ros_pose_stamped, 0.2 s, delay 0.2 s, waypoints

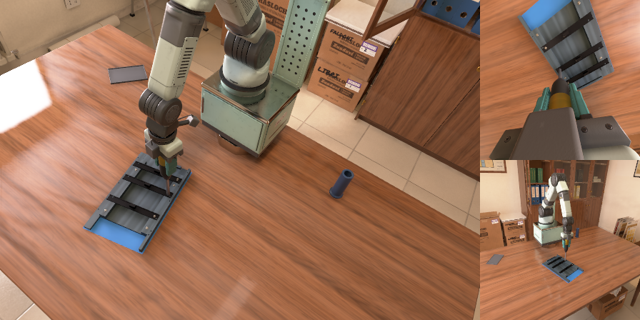R 377 -23 935, 0 0 -100, -13 -99 0, 36. Camera 781 397 1703, -56 -28 -78, -57 81 12
pose: {position: {x: 0.3772, y: -0.0234, z: 0.9353}, orientation: {x: 0.998, y: -0.064, z: -0.002, w: 0.000}}
gripper: {position: 0.0365}

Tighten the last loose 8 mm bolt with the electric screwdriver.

pose: {position: {x: 0.3772, y: -0.0234, z: 0.9453}, orientation: {x: 0.998, y: -0.064, z: 0.000, w: -0.001}}
gripper: {position: 0.0000}
